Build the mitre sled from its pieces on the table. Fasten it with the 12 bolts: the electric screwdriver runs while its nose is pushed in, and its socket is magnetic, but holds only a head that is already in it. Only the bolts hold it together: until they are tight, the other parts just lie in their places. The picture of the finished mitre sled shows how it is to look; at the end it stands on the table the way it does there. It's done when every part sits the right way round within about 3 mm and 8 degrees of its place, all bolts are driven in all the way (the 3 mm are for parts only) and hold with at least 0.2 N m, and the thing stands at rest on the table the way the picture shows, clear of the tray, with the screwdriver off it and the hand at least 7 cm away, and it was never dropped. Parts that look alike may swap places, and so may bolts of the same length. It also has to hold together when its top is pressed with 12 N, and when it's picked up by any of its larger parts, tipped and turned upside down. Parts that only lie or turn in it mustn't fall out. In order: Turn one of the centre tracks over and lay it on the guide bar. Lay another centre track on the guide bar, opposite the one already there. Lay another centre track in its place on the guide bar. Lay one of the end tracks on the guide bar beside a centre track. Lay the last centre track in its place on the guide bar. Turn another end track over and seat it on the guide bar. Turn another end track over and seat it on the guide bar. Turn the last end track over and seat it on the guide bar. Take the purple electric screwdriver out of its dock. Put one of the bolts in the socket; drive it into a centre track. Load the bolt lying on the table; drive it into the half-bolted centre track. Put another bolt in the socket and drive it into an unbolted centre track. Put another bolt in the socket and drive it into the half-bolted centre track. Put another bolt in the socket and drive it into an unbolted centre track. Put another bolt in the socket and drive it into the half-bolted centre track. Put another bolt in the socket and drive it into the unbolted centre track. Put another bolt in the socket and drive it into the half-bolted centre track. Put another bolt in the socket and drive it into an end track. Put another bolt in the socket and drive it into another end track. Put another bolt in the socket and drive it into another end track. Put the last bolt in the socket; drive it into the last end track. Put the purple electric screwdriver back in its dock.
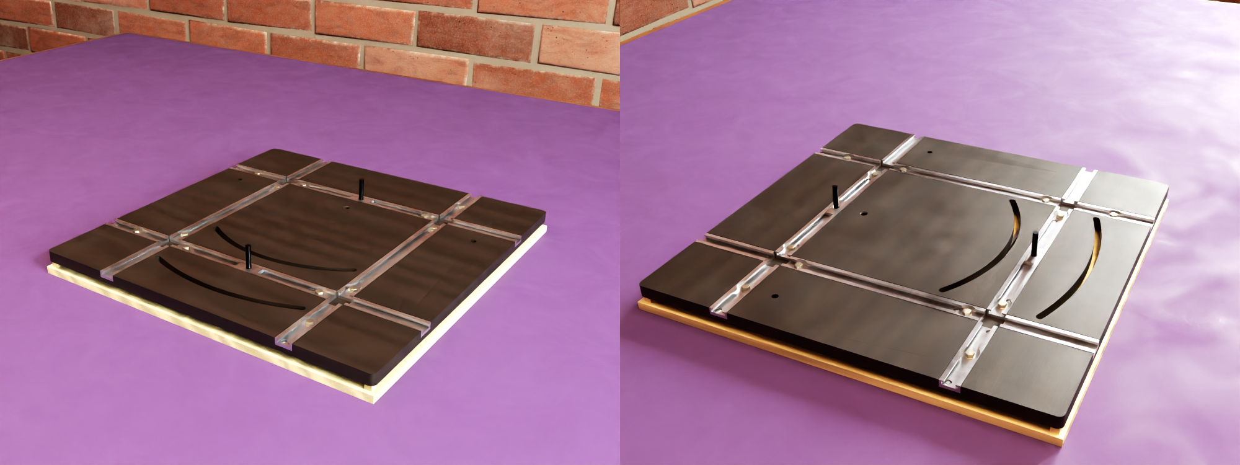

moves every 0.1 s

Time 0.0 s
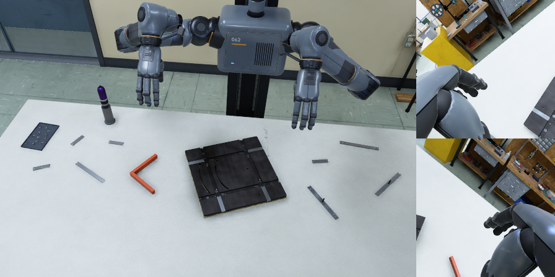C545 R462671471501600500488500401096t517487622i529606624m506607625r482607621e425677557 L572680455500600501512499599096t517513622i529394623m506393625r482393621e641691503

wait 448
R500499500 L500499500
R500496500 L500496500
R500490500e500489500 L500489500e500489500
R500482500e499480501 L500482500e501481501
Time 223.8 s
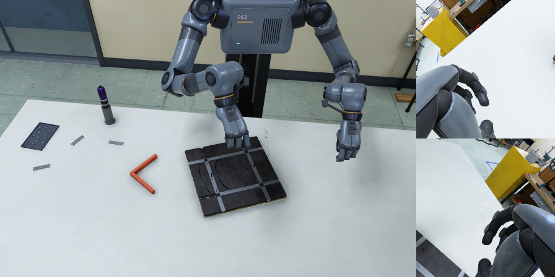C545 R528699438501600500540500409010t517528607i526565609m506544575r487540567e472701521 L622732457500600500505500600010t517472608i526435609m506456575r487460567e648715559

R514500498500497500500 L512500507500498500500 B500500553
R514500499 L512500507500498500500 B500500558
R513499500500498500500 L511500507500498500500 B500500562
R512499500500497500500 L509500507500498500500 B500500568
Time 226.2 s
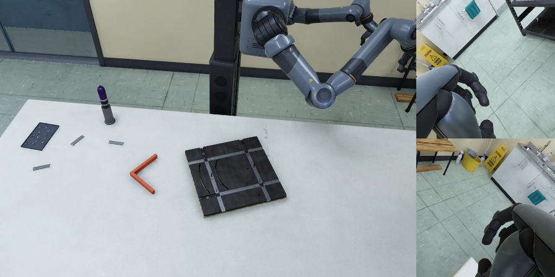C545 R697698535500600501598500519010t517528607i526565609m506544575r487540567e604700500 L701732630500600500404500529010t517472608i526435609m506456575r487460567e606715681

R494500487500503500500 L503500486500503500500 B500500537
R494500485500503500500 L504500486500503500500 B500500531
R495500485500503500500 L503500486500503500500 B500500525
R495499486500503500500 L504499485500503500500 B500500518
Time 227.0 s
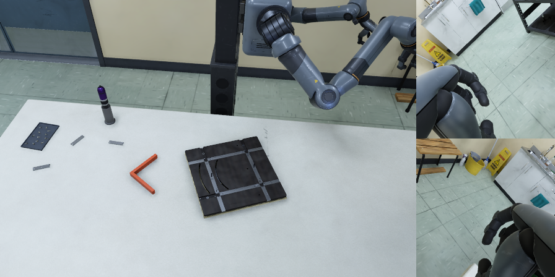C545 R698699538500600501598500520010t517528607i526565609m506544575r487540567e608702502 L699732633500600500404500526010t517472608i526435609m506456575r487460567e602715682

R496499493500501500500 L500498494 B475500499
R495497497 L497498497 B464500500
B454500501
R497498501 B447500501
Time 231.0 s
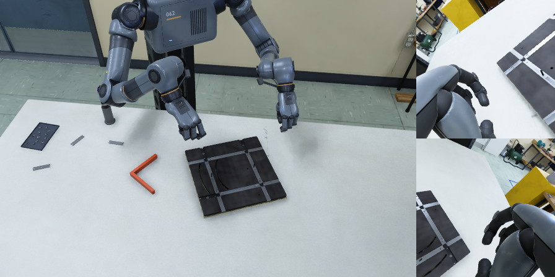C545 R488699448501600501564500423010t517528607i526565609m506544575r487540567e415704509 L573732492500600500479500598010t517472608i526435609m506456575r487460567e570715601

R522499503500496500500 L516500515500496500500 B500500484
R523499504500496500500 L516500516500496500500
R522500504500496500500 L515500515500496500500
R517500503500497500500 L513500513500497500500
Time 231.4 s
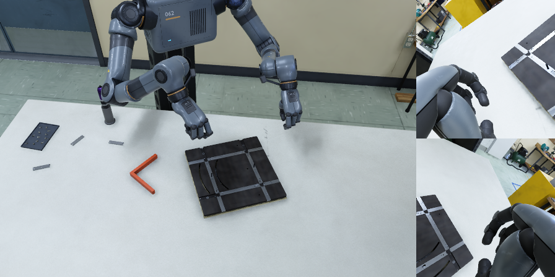C545 R495698449501600501567500426010t517528607i526565609m506544575r487540567e417703508 L578732496500600500475500597010t517472608i526435609m506456575r487460567e571715604

R510500502 L507500507500498500500
R504500501500499500500 L502500503
hold
L500500500
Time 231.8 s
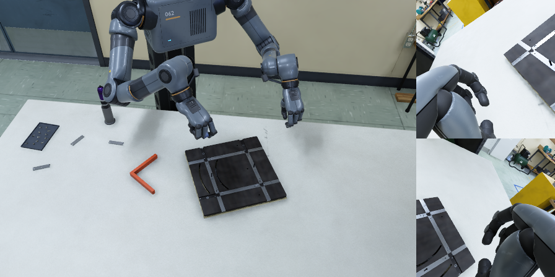C545 R497698450501600501568500427010t517528607i526565609m506544575r487540567e419702507 L579732498500600500473500596010t517472608i526435609m506456575r487460567e571715606

hold
hold
hold
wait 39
R500501500500499500500t500499501i500502500
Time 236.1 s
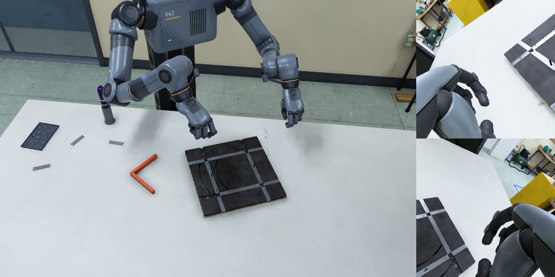C545 R497698450501600501568500427010t517528607i526565609m506544575r487540567e419703507 L579732498500600500473500596010t517472608i526435609m506456575r487460567e571715606

R499506499500497501500
R497512498500495502500t500499500
R496521496500491503500
R495529493500487505500
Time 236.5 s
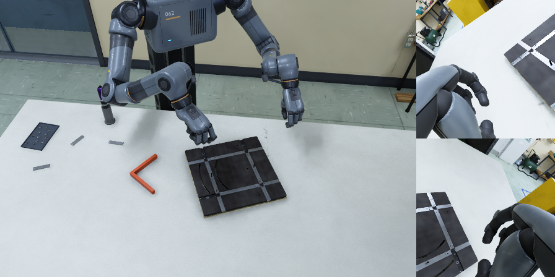C545 R495706448497600501576503435012t517527607i526566609m506544575r487540567e417703508 L579732498500600500473500596010t517472608i526435609m506456575r487460567e571715606

R493537491499483506500
R489541491499480506500
R483540495499478505500
R477533500499476504500
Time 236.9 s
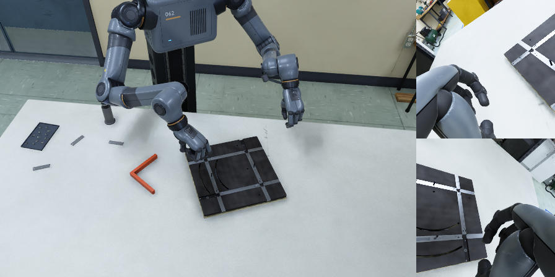C545 R489723445488599497592510461012t517527607i526567609m506544575r487540567e412704510 L579732498500600500473500596010t517472608i526435609m506456575r487460567e571715606

R470525505501474503500
R464517509502473502500
R460512512503473501500
R457509516504472501500
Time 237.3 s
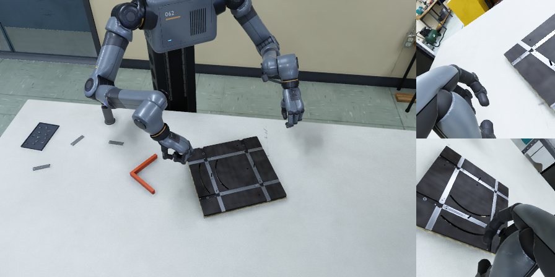C545 R473730450487599494599513502012t517527607i526567609m506544575r487540567e401703513 L579732498500600500473500596010t517472608i526435609m506456575r487460567e571715606

R457507517504471502500
R457507519504472502500
R458509522504475502500
R459510525504476501500
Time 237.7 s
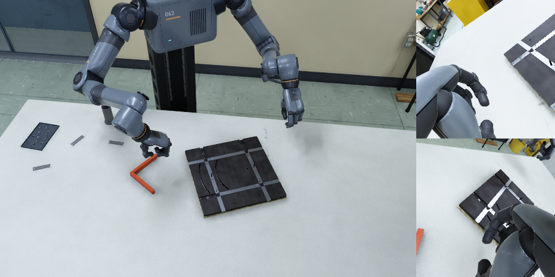C545 R455734459488599494590514541012t517527607i526567609m506544575r487540567e390700518 L579732498500600500473500596010t517472608i526435609m506456575r487460567e571715606

R461511529504478500500
R462512532503481499500
R464512535502483498500e470492525
R465512537503483498500e469486526
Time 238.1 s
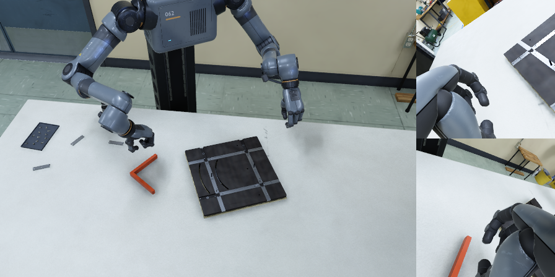C545 R438739474492599494574510566012t517527607i526567609m506544575r487540567e377698528 L579732498500600500473500596010t517472608i526435609m506456575r487460567e571715606

R465513537503483499500
R464514535503484499500e475487526
R463514534504484498500e474478523
R464514534504484498500
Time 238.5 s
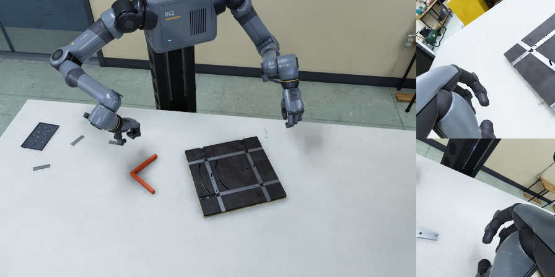C545 R423745489497600496556505583012t517527607i526567609m506544575r487540567e366690539 L579732498500600500473500596010t517472608i526435609m506456575r487460567e571715606

R466515533503484499500
R470517531503486500500
R475518525503489500500
R481519517502492500500
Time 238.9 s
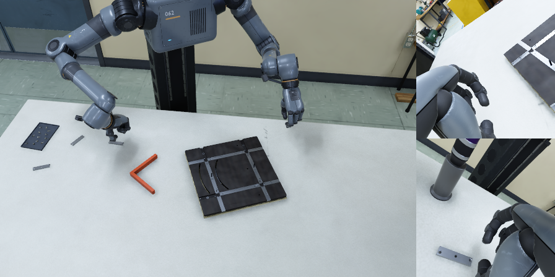C545 R411753502499600500539501592012t517527607i526567609m506544575r487540567e360686549 L579732498500600500473500596010t517472608i526435609m506456575r487460567e571715606

R488518510501495500500
R495516505501497500500
R498512502
R500507501
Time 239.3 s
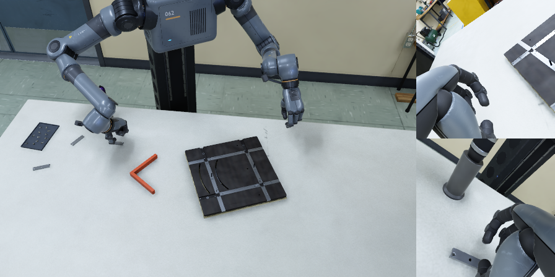C545 R409760504499600501535500594012t517527607i526567609m506544575r487540567e360687551 L579732498500600500473500596010t517472608i526435609m506456575r487460567e571715606

hold
hold
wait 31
R500501500
R500503500
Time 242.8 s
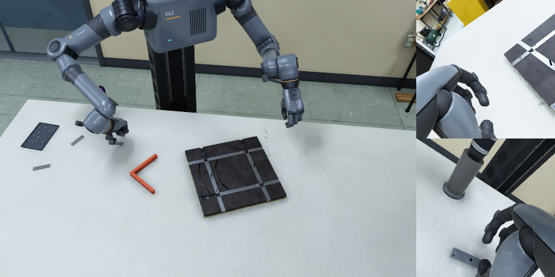C545 R409760504499600501535500594012t517527607i526567609m506544575r487540567e360687551 L579732498500600500473500596010t517472608i526435609m506456575r487460567e571715606

R500504499
R501505499
R501505500
R501505500
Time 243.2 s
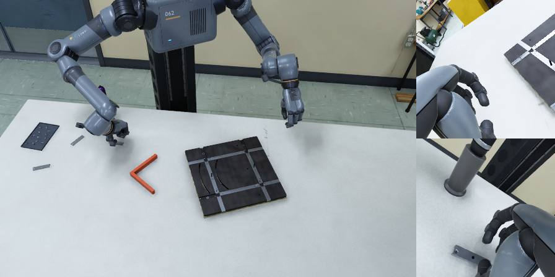C545 R409762504499600501535500594012t517527607i526567609m506544575r487540567e361688550 L579732498500600500473500596010t517472608i526435609m506456575r487460567e571715606

R501505499
R501505499
R500505500
R500505500
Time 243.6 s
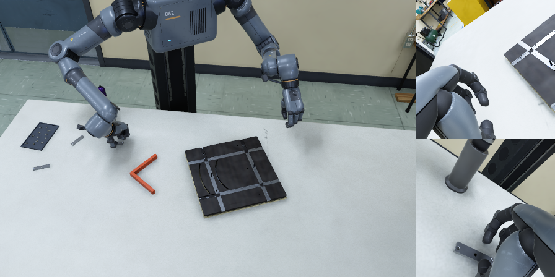C545 R409764503499600501535500594012t517527607i526567609m506544575r487540567e361689550 L579732498500600500473500596010t517472608i526435609m506456575r487460567e571715606

R501505499500501500500
R501506499
R500506500
R499505501
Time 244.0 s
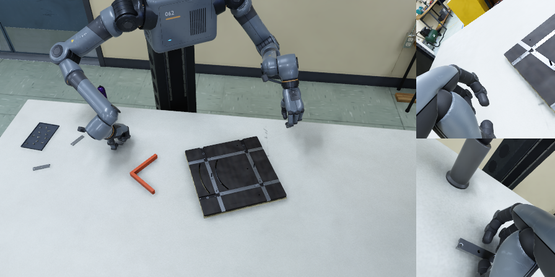C545 R409767503499600501536499593012t517527607i526567609m506544575r487540567e362691549 L579732498500600500473500596010t517472608i526435609m506456575r487460567e571715606

R499505501
R500500500
hold
hold
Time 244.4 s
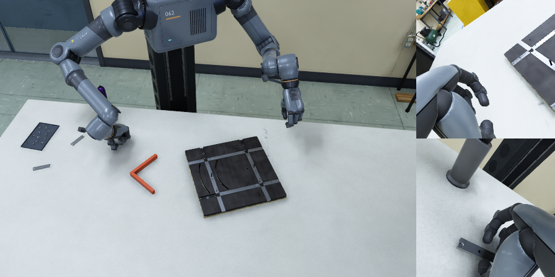C545 R409767503499600501536500593012t517527607i526566609m506544575r487540567e362691549 L579732498500600500473500596010t517472608i526435609m506456575r487460567e571715606

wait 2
Ri500499500
R499500500t500502500i500498500
Rt500505500i500495500
R500501500i500495500
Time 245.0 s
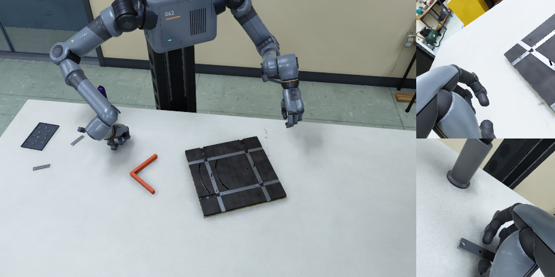C545 R409767503499600501536500593009t517528607i526565609m506544575r487540567e362691549 L579732498500600500473500596010t517472608i526435609m506456575r487460567e571715606

Ri500495500
Ri500495500
Ri500495500
Rt500501500i500495500
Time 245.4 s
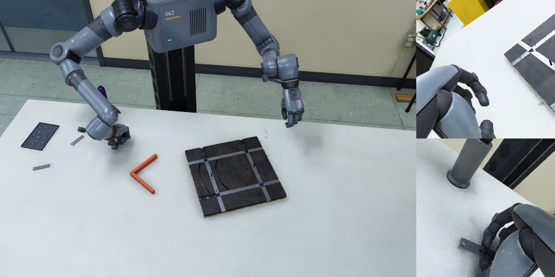C545 R409767503499600501536500593003t517532607i525559609m506544575r487540567e362691549 L579732498500600500473500596010t517472608i526435609m506456575r487460567e571715606

Rt500498500i500500501
Rt500500499i500499499m500500499r500500499
R499501500t500501499m500500497r500500497
Rt500503500i500498499
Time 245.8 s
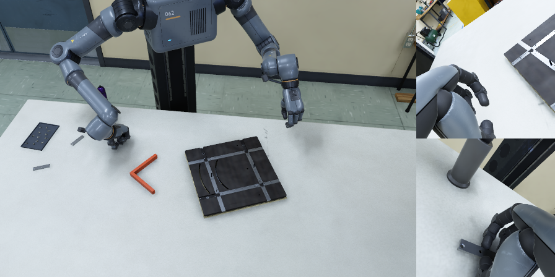C545 R409768503499600501536500593003t517531607i525557608m506544573r487540565e362691550 L579732498500600500473500596010t517472608i526435609m506456575r487460567e571715606

Rm500500497r500500497
Rm500500497r500500498
Rr500501498
Ri500497499
hold
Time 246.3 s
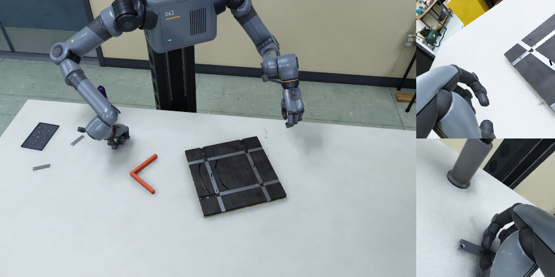C545 R409767503499600501536500593002t517532607i525557609m506544569r487541562e362691550 L579732498500600500473500596010t517472608i526435609m506456575r487460567e571715606

hold
Ri500498499
hold
hold
hold
hold
hold
Rt501502499
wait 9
R500500500 Lt500502500i500499500
R500499500
R500496500
R500492501
R501488501i500498499
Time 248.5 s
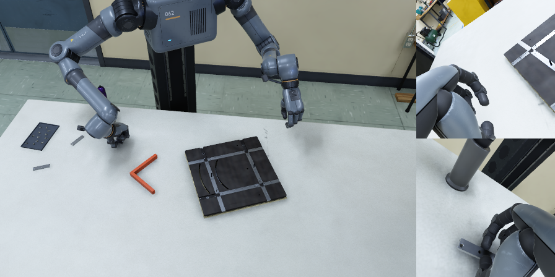C545 R409765503499600501536500593002t518532607i525557609m506544569r487541562e362690550 L579732498500600500473500596012t517474608i526434609m506456575r487460567e571715606

R505483500500501501500
R509479498500503501500
R515478498501504502500
R521476497501506503500
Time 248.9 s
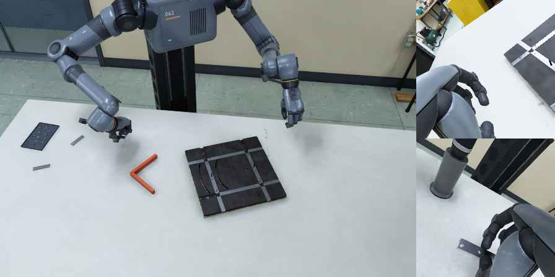C545 R414756503496600501541500591002t518532607i525557609m506544569r487541562e361688549 L579732498500600500473500596012t517474608i526434609m506456575r487460567e571715606

R526473496502507503500e502495486
R528472497502508503500e501488480
R530471497502509503500
R531471497503509503500
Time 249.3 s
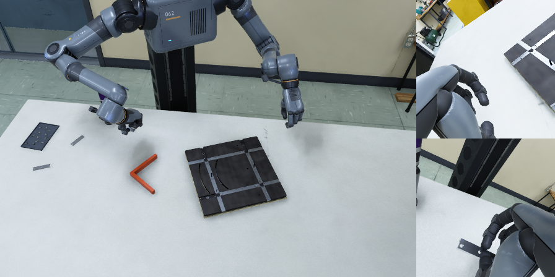C545 R427743501491600505552500585002t518532607i525557609m506544569r487541562e362685541 L579732498500600500473500596012t517474608i526434609m506456575r487460567e571715606

R530471498503509503500
R530471498502509503500
R530471498502509503500
R530472497503509503500
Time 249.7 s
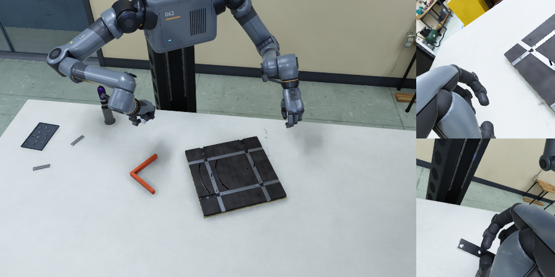C545 R440730501487599510563500578002t518532607i525557609m506544569r487541562e366686533 L579732498500600500473500596012t517474608i526434609m506456575r487460567e571715606

R530472496503510502500
R530472496503510502500
R529472497503509503500
R530471496503509502500
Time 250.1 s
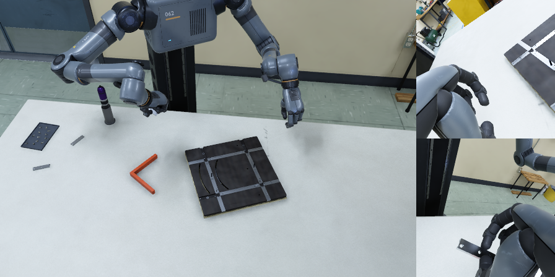C545 R453718499484597516573501568002t518532607i525557609m506544569r487541562e373686523 L579732498500600500473500596012t517474608i526434609m506456575r487460567e571715606

R530471495503509502500
R530471496503509502500
R531471497504509502500
R530473497504509502500
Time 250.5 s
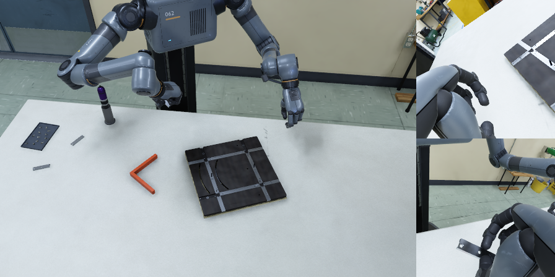C545 R466705497483596524582500557002t518532607i525557609m506544569r487541562e382685513 L579732498500600500473500596012t517474608i526434609m506456575r487460567e571715606

R528478497504509503500
R526486497506510503500
R524494497507511503500
R522501497508511503500
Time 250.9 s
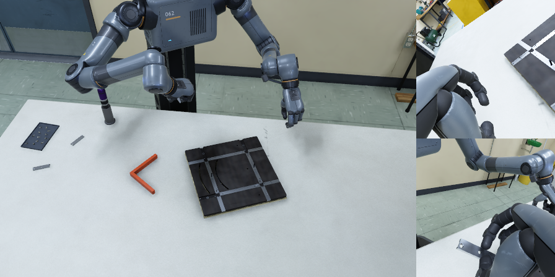C545 R478699496483592535590500544002t518532607i525557609m506544569r487541562e391684506 L579732498500600500473500596012t517474608i526434609m506456575r487460567e571715606

R521507497509510503500
R520511497509511504500
R520512497509511504500t500503499
R519512497510511503500
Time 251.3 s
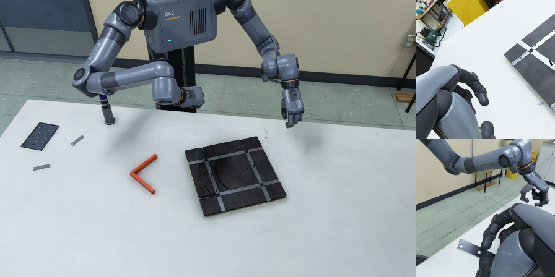C545 R487704496484584551596500529002t517532607i525557609m506544569r487541562e397687504 L579732498500600500473500596012t517474608i526434609m506456575r487460567e571715606

R518511497510511502500
R518511497510511502500
R519512497510511502500
R519512497511511501500e511513504
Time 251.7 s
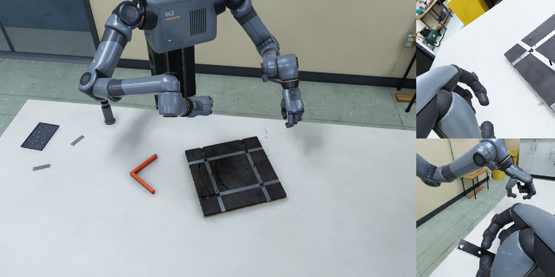C545 R496709495491574566599500512001t517532607i525557609m506544569r487541562e401691504 L579732498500600500473500596012t517474608i526434609m506456575r487460567e571715606

R519512497511511500500 L498500501499497502500
R519512497510512500500 L494499503499494504500
R518512498510512500500 L490499504498489506500
R518512498511511500500 L487499505496485509500
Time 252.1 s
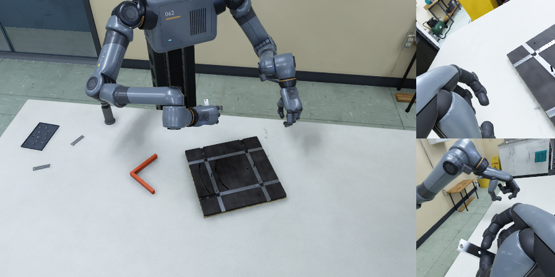C545 R504713493504562578600500495001t517532607i525557609m506544569r487541562e405696506 L576732499493600497462500592012t517474608i526434609m506456575r487460567e568717607

R518513497511511499500 L483500507494481512500
R519513497510511499500 L482501509493479514500
R519514497510511498500 L482501509490481515500
R518514497510511497500 L484500508487485516500
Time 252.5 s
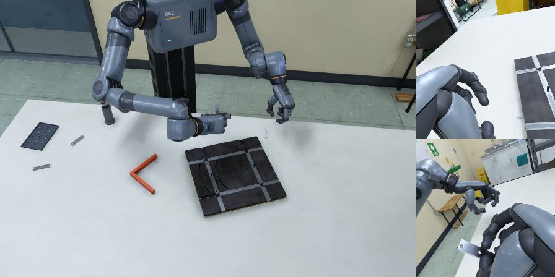C545 R513719492519548586598500479001t517532607i525557609m506544569r487541562e409702509 L567732502475594479437500577012t517474608i526434609m506456575r487460567e556724612

R518513498511512497500 L487501508485490518500
R519513499511512497500 L489502507483493520500
R518512499510511497500 L491503507481496520500
R518513498510511496500 L492503507479498521500
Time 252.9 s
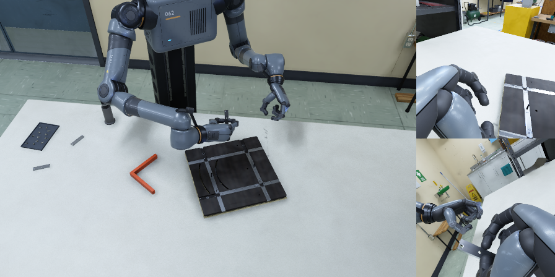C545 R522724491535532588593500463001t517532607i525557609m506544569r487541562e412707513 L562732504452574453430499571012t517474608i526434609m506456575r487460567e541727623

R518512498510511496500 L492503507479498521500
R517513499509511496500 L492503506479498521500
R518513500509512495500 L491504505479498521500
R518512500509512494500 L491504504479498520500
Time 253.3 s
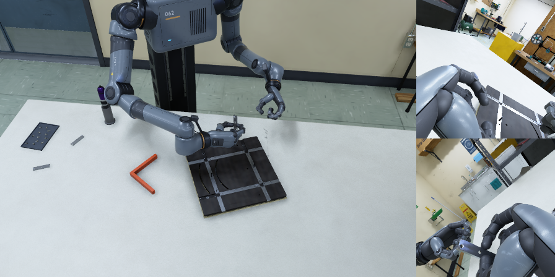C545 R531729490552516584585500447001t517532607i525557609m506544569r487541562e416713519 L557732505435537433428499569012t517474608i526434609m506456575r487460567e531726634

R518512500509511494500 L489504502480498518500
R516513499508510494500 L488504499482498516500
R513511499507509495500 L484502492486498513500
R511508499505508496500 L481502486491499510500
